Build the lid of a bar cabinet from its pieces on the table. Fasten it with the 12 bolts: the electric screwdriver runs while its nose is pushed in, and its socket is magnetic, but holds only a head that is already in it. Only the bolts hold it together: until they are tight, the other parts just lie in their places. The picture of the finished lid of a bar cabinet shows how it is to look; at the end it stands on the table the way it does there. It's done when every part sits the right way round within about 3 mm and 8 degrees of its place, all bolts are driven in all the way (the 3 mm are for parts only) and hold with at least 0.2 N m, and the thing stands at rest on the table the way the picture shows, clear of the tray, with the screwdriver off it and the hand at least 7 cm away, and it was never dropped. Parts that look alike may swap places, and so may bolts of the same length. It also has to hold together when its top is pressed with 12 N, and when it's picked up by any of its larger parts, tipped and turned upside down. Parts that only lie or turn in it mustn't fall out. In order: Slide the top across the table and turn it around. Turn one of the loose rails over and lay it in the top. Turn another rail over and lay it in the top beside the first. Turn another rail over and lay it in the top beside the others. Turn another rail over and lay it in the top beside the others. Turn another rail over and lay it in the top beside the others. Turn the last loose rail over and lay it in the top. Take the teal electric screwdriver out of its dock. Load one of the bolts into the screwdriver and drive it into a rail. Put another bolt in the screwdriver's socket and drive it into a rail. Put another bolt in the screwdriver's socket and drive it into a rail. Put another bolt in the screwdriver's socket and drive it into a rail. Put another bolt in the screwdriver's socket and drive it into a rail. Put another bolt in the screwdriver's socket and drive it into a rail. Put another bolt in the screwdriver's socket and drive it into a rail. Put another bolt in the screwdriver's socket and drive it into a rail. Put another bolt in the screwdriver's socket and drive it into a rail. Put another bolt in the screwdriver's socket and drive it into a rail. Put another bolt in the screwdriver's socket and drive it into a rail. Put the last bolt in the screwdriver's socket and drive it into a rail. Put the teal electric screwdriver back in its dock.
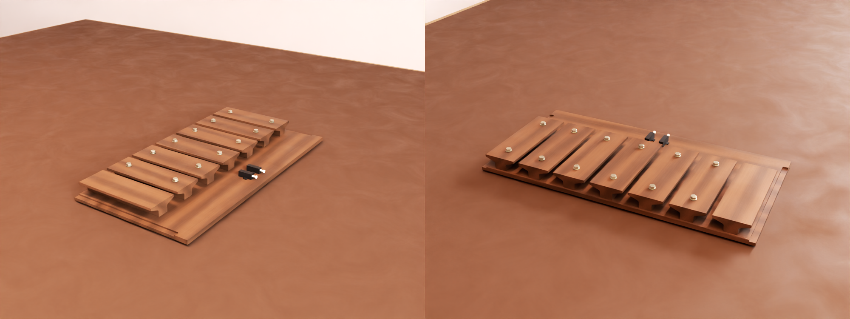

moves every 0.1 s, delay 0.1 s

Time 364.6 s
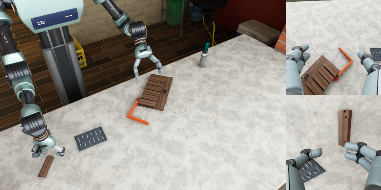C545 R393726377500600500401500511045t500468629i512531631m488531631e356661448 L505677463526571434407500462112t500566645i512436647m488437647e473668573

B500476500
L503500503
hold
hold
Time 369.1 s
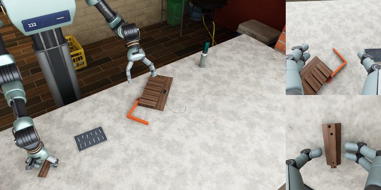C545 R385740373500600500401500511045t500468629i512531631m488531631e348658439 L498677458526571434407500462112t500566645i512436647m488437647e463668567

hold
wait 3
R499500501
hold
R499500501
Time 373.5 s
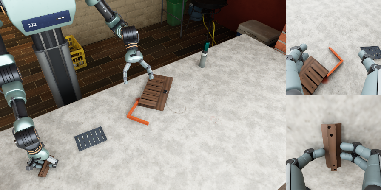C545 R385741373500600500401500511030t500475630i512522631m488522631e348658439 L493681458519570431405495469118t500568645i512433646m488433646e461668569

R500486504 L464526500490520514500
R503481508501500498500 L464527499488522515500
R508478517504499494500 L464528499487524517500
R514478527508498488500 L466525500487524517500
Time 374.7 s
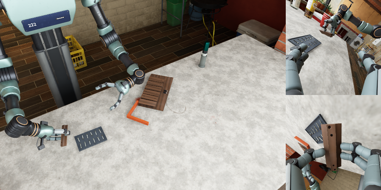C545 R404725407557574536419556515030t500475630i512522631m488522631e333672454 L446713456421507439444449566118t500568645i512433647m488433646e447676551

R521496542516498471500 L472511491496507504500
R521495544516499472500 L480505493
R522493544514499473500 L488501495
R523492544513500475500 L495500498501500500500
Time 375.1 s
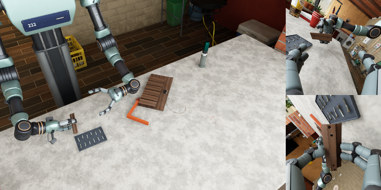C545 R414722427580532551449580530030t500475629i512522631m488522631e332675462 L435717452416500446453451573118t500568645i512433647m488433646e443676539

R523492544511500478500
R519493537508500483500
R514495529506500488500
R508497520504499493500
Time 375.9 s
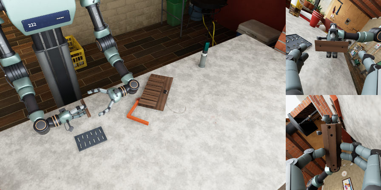C545 R424719445584500554473587542030t500475629i512522631m488522631e338676470 L435717452416500446453450573118t500568645i512433647m488433646e443676538

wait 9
L499499500
L497500499
L495501498
L492502496
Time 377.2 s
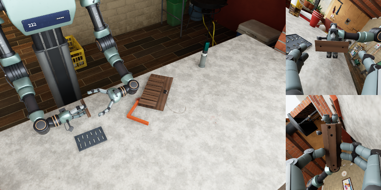C545 R424719445584500554473587542030t500475629i512522631m488522631e338676469 L434718452416500446453450573118t500568645i512433647m488433646e443676538

L489502493
L485503490
L483502489
L484501490
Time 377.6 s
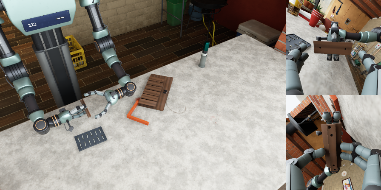C545 R424719445584500554473587542030t500475629i512522631m488522631e338676469 L429719448416500446453450573118t500568645i512433647m488433646e440676534

L487500492
L491500495
L494499498
hold
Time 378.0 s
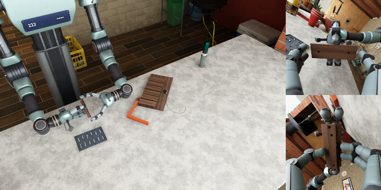C545 R424719445584500554473587542030t500475629i512522631m488522631e338676469 L425719445416500446453450573118t500568645i512433647m488433646e438676533

hold
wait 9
Rt500508497 Lt500494500i500505500m500506500
hold
Li500505500m500506500
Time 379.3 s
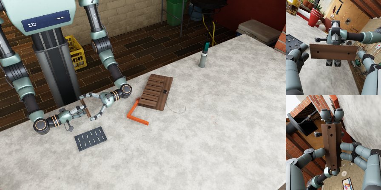C545 R424719445584500554473587542030t500475630i512522631m488522631e338676469 L425719445416500446453450573113t500565645i512435647m488436646e438677533

Lt500498500i500505500m500506500
Lt500499500i500505500m500506500
Lt500498500i500505500m500506500
Lt500497500i500505500m500501500
Lt500496500i500505500
Lt500501500i500501500m500502501
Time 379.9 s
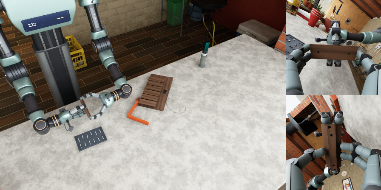C545 R424719445584500554473587542030t500475630i512522630m488522631e338676470 L425719445416500446453450573101t500561645i512442646m488442646e438676533

Lt500498501i500503501m500506501
Rt500508496
Lt500496501i500504501
hold
Lt500497500
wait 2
Rt500506497i500495498m500495498 Lt500496501i500505501m500507501
Rt500502499i500499499m500498499 Lt500492501i500508501m500510501
Rt500499500i500501500m500501500 Lt500489501i500511501m500512501
Rt500497500i500503500m500503500 Lt500489501
Rt500496500i500504500m500504500 Lt500489501m500512501
Rt500493500i500508500m500508500 Lt500488501
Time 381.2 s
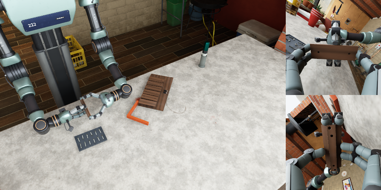C545 R424719445584500554473587542033t500473630i512523630m488523631e338676470 L425719445416500446453450573098t500559646i512444647m488444647e438677533

Rt500494500i500508500m500508500
Ri500506500m500506500 Li500509500
hold
hold
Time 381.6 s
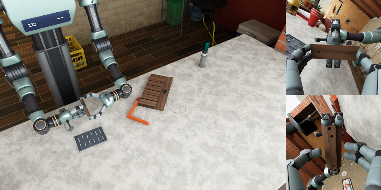C545 R424719445584500554473587542046t500468630i512531631m488531631e338676469 L425719445416500446453450573098t500559646i512444647m488444647e438677533

R499499500
R496499499t500501500
R493500496
R489499494
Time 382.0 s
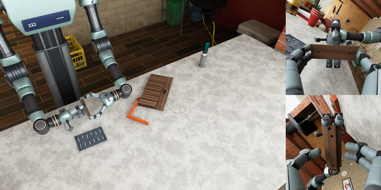C545 R423719444584500554473587542048t500467630i512532631m488532631e337676469 L425719445416500446453450573098t500559646i512444647m488444647e438677533

R488498492
R491499495
hold
L500499500500499500500
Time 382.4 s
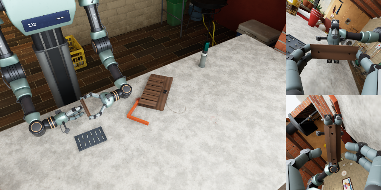C545 R420719442584500554473587542047t500467630i512532631m488532631e335676468 L425719445416500446453450573098t500559646i512444647m488444647e438677533

hold
L499499501
hold
hold
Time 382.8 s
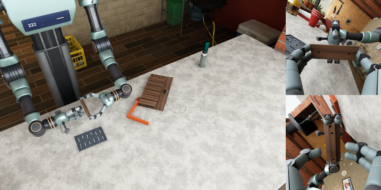C545 R420719442584500554473587542047t500467630i512532631m488532631e335676468 L425719445417500445452450572098t500559646i512444647m488444647e437677533

hold
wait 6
R496499499 L502499502
R488499494 L506499504
R484499491 L512499508499500498500
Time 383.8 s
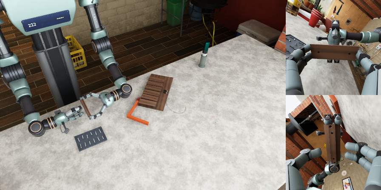C545 R418719441584500554473587542047t500467630i512532631m488532631e334676467 L426719446417500445452450572098t500559646i512444647m488444647e438677534

R486500493 L518499513498500496500
R486498493499501500500 L526500521495501491500
R482496488497502500500 L533501529491502484500
R476491480491505501500 L536501534487503477500
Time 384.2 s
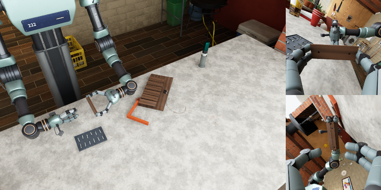C545 R411718436585501553473587541047t500467630i512532631m488532631e329676466 L436720453416507446447462576098t500559646i512444647m488444647e443677540

R471484471483509502500 L536500536485504472500
R470477466475512503500 L537499537483506469500
R475471466469513504500 L539498537482509467500
R480470469467513506500 L539499536482512466500
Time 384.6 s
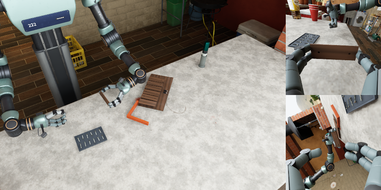C545 R400711423591520536473595515047t500468630i512532631m488532631e312677470 L452721468420530448447504585098t500559646i512445647m488445647e451675555

R482471470465512508500 L539501535481515464500
R482474473465510510500 L536502534482518464500
R484475475465508512500 L534501532483520465500
R484475475466507514500 L533500531484523466500
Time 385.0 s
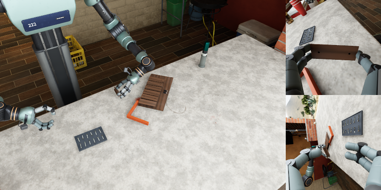C545 R393701410589545506458587473047t500468630i512532631m488532631e296673472 L468722482431557455482546587098t500559646i512445647m488445647e460669568

R485477474467506516500 L533501531486525467500
R484477473467505519500 L535501532488527467500m500510501
R484475472468503521500 L535501533489529469500
R482472469470502522500 L534501533491531470500
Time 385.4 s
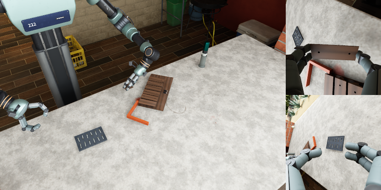C545 R386691398575562476437553442047t500468630i512532631m488532631e291671470 L483723495447578466537557573098t500559646i512445647m488445647e468661578

R480471466472502524500 L534500532493533471500
R480473467476502522500 L534499531495534473500
R484477472483501518500 L535500533497535474500
R488483480489501513500 L535501534499535476500
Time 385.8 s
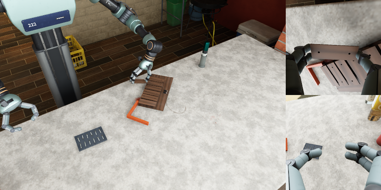C545 R379682386556569454427514433047t500468630i512532631m488532631e294671466 L496724507465591478580541544098t500559646i512444647m488444647e472655583

R491487487493500509500 L535501535502534478500
R494492492 L536502535503533481500
R497496496499500502500 L535502535504530483500
L534502534505526486500
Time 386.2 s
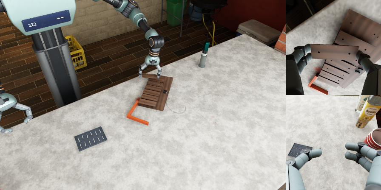C545 R376677380548571448426500432047t500468630i512532631m488532631e297670461 L514725523489599493599511495098t500559646i512444647m488444647e478644591

L529501528505520490500
L522501522503514493500
R499500501 L513500515502508496500
L507500510501504498500
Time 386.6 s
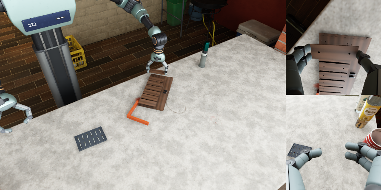C545 R376677380548571448426500432047t500468630i512532631m488532631e298671461 L524726532499600500596501473098t500559646i512444647m488444647e481638593

L502499504
hold
hold
L499499500
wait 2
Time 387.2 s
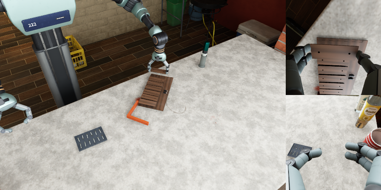C545 R376677380548571448426500432047t500468630i512532631m488532631e298671461 L525726533500600500596500472098t500559646i512444647m488444647e481638593

hold
hold
hold
Li500509501
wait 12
L499501500
L499505499500501500500
L499512498499501500500
L499517498498501500500
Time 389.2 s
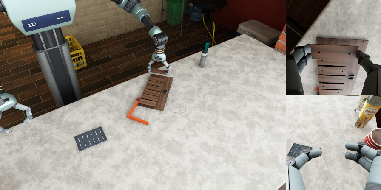C545 R376677380548571448426500432047t500468630i512532631m488532631e298671461 L525728533499600500596501471098t500559646i512444647m488444647e479641592

L499515498
L499510499
L499504500
L499501501
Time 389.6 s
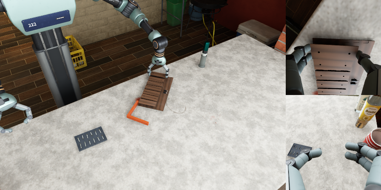C545 R376677380548571448426500432047t500468630i512532631m488532631e298671461 L525734532499600498596500471098t500559646i512444647m488444647e476646590

hold
hold
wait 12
L499500501501499500500
L499501500
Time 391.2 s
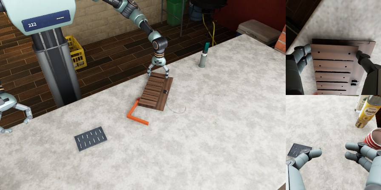C545 R376677380548571448426500432047t500468630i512532631m488532631e298671461 L525734532499600499596500471098t500559646i512444647m488444647e476647589

L498501500
L499500500
L499500500
L499500500
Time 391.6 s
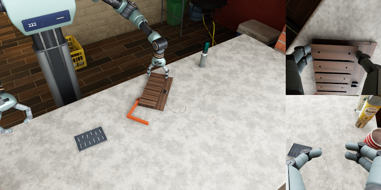C545 R376677380548571448426500432047t500468630i512532631m488532631e298671461 L524735532499600499596501471098t500559646i512444647m488444647e476648589

L499500501m500510500
L499500501
hold
hold
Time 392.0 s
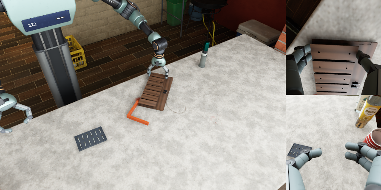C545 R376677380548571448426500432047t500468630i512532631m488532631e298671461 L524735532499600499596500471098t500560646i512444647m488444646e476648589

hold
hold
hold
hold
Lm500510501
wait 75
Lm500511501
hold
hold
hold
hold
hold
hold
hold
hold
hold
hold
hold
hold
hold
hold
hold
hold
hold
hold
hold
hold
hold
hold
hold
hold
hold
hold
hold
hold
hold
hold
hold
hold
hold
hold
hold
hold
hold
hold
hold
hold
hold
hold
hold
hold
Lt500491501i500506501m500508501
Lt500497500i500502500m500503500
Lt500501500i500499500m500499500
L499498500t500502500i500498500m500498500
Lt500503500i500497500m500497500
L499496500t500504500i500496500m500496500
L499494501t500505500i500494500m500493500
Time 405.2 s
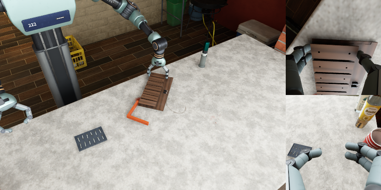C545 R376677380548571448426500432047t500468630i512532631m488532631e298671461 L524735532499600499596501471102t500562645i512442647m488443646e476648589

L499490501t500502500
L498487501
L498487501m500499500
L498486500499499501500i500499500
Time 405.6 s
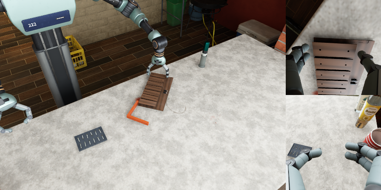C545 R376677380548571448426500432047t500468630i512532631m488532631e298671461 L524732532499600499596500471112t500566645i512437647m488436647e477645590

L496482497497494503500
L493478494495487506500t500494500i500504500m500504500
L490479491492477511500m500505500
L488483489490469516500m500505500
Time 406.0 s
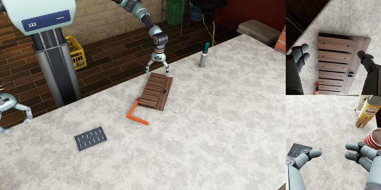C545 R376677380548571448426500432047t500468630i512532631m488532631e298671461 L522724530494600494599505484108t500563645i512438647m488438647e483633594

L488486489490465520500t500500501m500502500
L488488489491465522500t500491501i500508501m500508501
L488490489493466524500t500482502i500514502m500514502
L488491489495466526500t500479500i500516501m500516501
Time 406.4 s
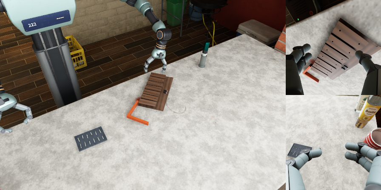C545 R376677380548571448426500432047t500468630i512532631m488532631e298671461 L518719526477594476593529524101t500560646i512442647m488442647e485628594

L487492488497468528500t500506499i500496499m500496499
L487492489498470529500
L488492489499472530500
L490493490501474531500
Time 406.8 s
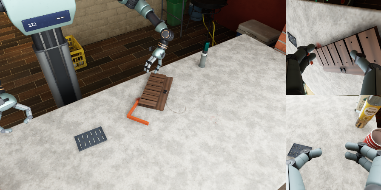C545 R376677380548571448426500432047t500468630i512532631m488532631e298671461 L512715520456577454549563560093t500556646i512445647m488445647e483636592

L489493491503475534500
L488493492504477535500
L488493491504480535500m500499500
L487492489505482537500
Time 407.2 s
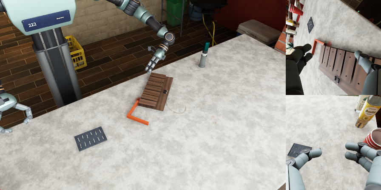C545 R376677380548571448426500432047t500468630i512532631m488532631e298671461 L508713516444558441498571571099t500559646i512442647m488443646e480643588

L486492488507485538500
L485493488508487539500
L485492487508489539500
L485491487508492538500
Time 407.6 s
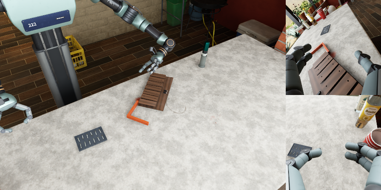C545 R376677380548571448426500432047t500468630i512532631m488532631e298671461 L502709510434527429443543570099t500559646i512442647m488442646e476654577

L486492487507495533500
L487493488506498528500
L489494491504499519500
L492495494503500512500
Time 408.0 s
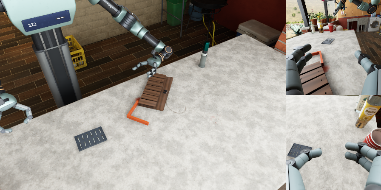C545 R376677380548571448426500432047t500468630i512532631m488532631e298671461 L497705505432503427427507568099t500559646i512442647m488442646e474659570

L495497498
L498498500500500502500
hold
hold
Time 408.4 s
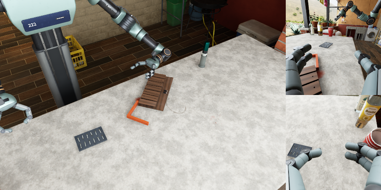C545 R376677380548571448426500432047t500468630i512532631m488532631e298671461 L495705504432500427427500568099t500559646i512442647m488442646e474660570

hold
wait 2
R499496501 L499496500
R499490501e500491500 L499490500e500491500
R498483501e500483501 L499483501e500482498
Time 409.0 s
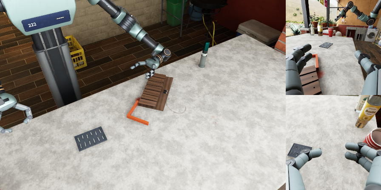C545 R376676380548571448426500432047t500468630i512532631m488532631e297669461 L495704503432499427427500568099t500559646i512442647m488442646e473659570

R498477500e500476502 L499476501e500475497
R498472500e501472501 L499472501e500472498
R499468501e501468501 L499468501e500467498
R499466501e502464503 L499465500e500464497
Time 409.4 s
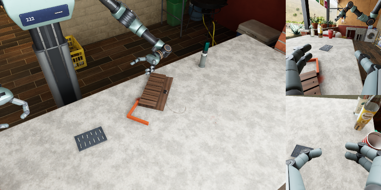C545 R376668380548571448426500432047t500468630i512532631m488532631e297662460 L495695504432499427427500568099t500559646i512442647m488442646e474651570

R499465500e502461504 L499464500e500460495
R499466500e503459507 L498466501500499499500e499459492
R499469500e503459509 L497470502e499460489
R499475501e504462512 L497474501e498463486
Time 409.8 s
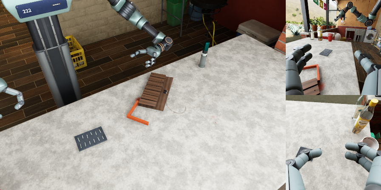C545 R376652380548570448426500432047t500468630i512532631m488532631e297648458 L495680504431499427427500569099t500559646i512442647m488442646e474637574

R500481500e504467513 L498480501e498468484
R500490500e504475513 L498488501e499476484
Re503484511 Le499484487
R499499501
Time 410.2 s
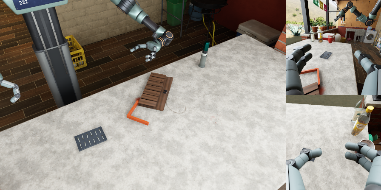C545 R376646380548571448426500432047t500468630i512532631m488532631e297641459 L496673504432499427427500568099t500559646i512442647m488442646e474630572

hold
hold
hold
hold
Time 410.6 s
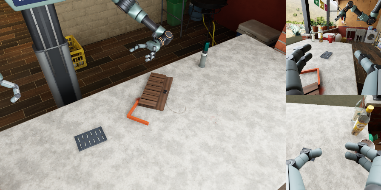C545 R376646380548571448426500432047t500468630i512532631m488532631e297639461 L495673504432499427427500568099t500559646i512442647m488442646e474629570

hold
B500505500
B500512500
B500520500
B500527500
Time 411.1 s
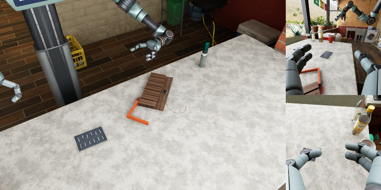C545 R379646382548571448426500432047t500468630i512532631m488532631e301639463 L498673505432500427427500568099t500559646i512442647m488442646e477629572

B499535500
B499543500
B499548500
B500555500
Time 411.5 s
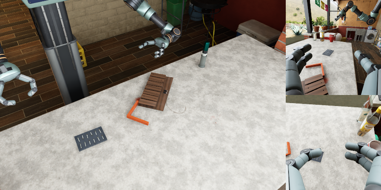C545 R393646391548571448426500432047t500468630i512532631m488532631e315639472 L512673515432500427427500568099t500559646i512442647m488442646e491628581

B499558500
B499563500
B499567500
B500572500
